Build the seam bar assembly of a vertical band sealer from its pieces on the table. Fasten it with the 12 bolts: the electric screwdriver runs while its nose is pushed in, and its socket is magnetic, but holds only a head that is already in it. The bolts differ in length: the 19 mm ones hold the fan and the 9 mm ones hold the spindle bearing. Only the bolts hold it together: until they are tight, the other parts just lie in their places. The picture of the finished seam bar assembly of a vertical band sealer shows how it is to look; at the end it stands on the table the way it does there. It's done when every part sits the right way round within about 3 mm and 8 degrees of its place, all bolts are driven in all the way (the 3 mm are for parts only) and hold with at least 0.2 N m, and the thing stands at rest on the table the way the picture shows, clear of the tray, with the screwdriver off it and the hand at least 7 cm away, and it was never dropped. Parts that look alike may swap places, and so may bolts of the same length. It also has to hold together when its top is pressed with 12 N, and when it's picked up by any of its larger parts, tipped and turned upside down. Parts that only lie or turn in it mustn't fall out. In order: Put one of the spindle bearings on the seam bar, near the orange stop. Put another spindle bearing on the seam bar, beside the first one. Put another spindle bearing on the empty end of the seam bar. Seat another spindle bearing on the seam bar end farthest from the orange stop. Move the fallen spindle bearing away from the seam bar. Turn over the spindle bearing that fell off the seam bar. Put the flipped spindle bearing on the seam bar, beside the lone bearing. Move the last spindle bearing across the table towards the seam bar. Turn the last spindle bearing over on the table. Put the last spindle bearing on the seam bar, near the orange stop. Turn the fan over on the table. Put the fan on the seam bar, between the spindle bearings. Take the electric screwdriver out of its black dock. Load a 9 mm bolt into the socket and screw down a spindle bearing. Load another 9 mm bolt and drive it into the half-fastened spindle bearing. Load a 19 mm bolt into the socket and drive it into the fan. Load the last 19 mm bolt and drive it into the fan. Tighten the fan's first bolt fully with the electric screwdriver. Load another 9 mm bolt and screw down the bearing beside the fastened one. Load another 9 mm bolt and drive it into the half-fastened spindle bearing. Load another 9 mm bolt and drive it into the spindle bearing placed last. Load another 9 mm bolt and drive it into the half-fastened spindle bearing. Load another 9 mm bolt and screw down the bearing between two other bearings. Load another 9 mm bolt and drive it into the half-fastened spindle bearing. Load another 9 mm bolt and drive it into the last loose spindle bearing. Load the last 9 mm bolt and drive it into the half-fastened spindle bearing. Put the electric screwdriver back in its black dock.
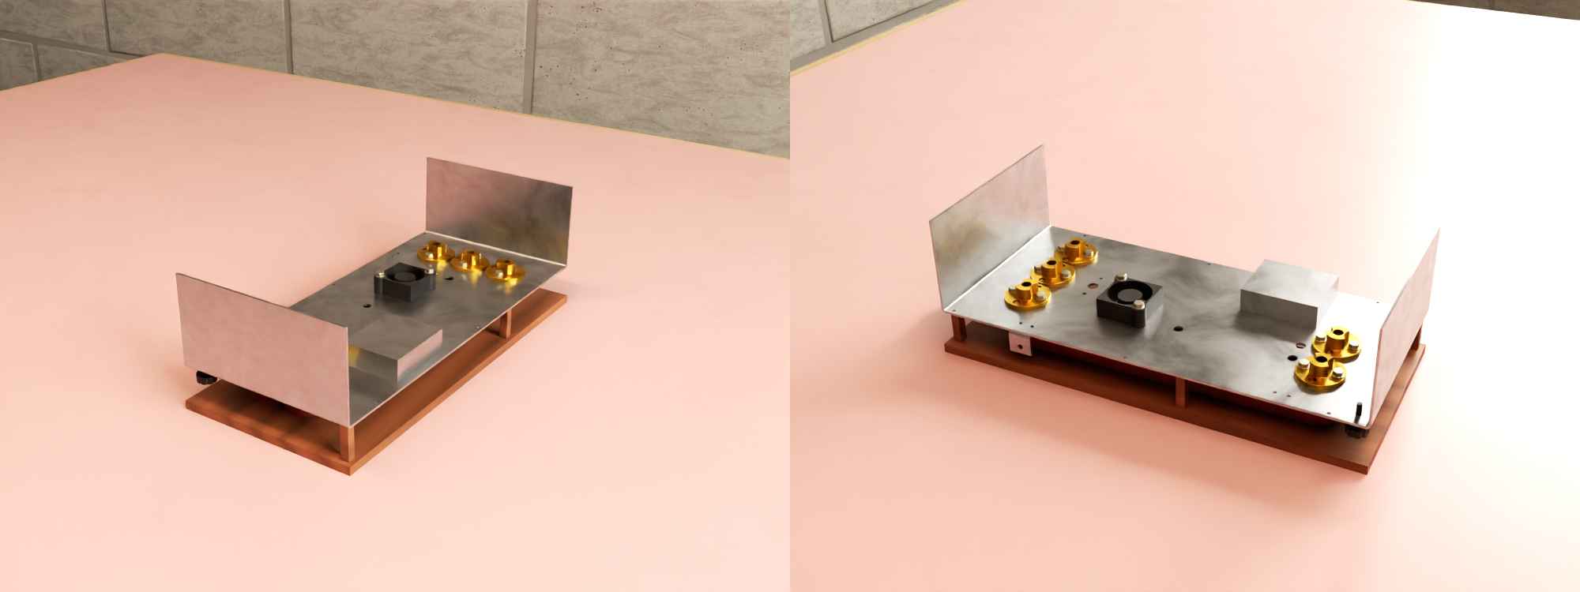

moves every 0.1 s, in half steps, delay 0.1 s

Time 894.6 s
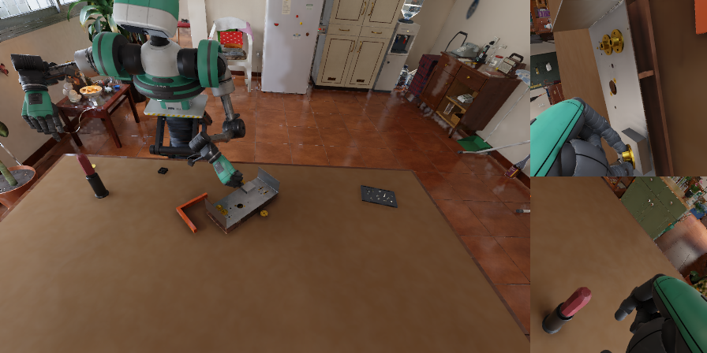C542 R338627423500600500538500408023t515521624i515574625m507544574r490540566l479539559e277611504 L494673426570562535472478594003t514466625i516440625m507456567r490459560l478460554e477663508

L563500484484466487500
L563500484484466487500
L563498484486464488500
L560502485486466488500
